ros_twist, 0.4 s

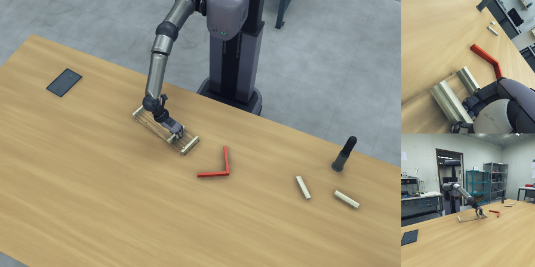R 604 17 31, 0 1 -100, 10 100 1, 10, tips 12 25 104, 17 49 105, 3 47 105, -10 44 102. Base. Camera 1409 532 1552, -48 -23 -85, -43 90 -1

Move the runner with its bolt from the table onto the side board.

twist: {linear: {x: -0.002, y: 0.004, z: -0.007}, angular: {x: 0.00, y: 0.05, z: 0.02}}
gripper: {position: 0.000}
thumb: {thumb_x: 0.000, thumb_y: 0.000, thumb_z: 0.000}
index: {index_x: 0.000, index_y: 0.000, index_z: 0.000}
middle: {middle_x: 0.000, middle_y: 0.000, middle_z: 0.000}
ring: {ring_x: 0.000, ring_y: 0.000, ring_z: 0.000}
cmd_vel: {linear: {x: 0.000, y: 0.000}, angular: {z: 0.000}}
